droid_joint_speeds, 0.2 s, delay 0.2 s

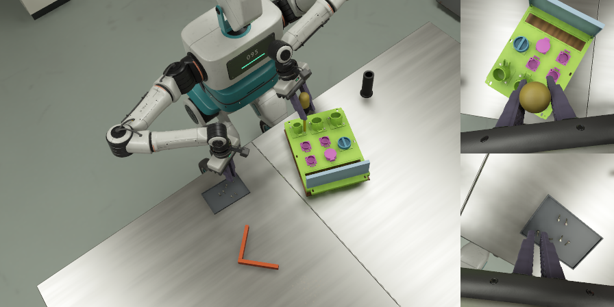R joints 110 70 -107 130 -85 86 35, 351 -279 44, 3 2 -100, 40 -92 0, 11. L joints 135 15 -103 113 -71 80 -73, 393 33 183, 37 9 -93, 25 -97 0, 35. Torso joints 213. Base. Camera 1211 -631 1663, -49 21 -85, 58 80 -14

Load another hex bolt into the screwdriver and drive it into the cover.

[-0.03, 0.00, -0.01, -0.01, -0.03, -0.02, -0.01, 0.92, 0.00, 0.00, 0.00, 0.00, 0.00, 0.00, 0.00, 0.82, 0.000, 0.000, 0.000, 0.00]
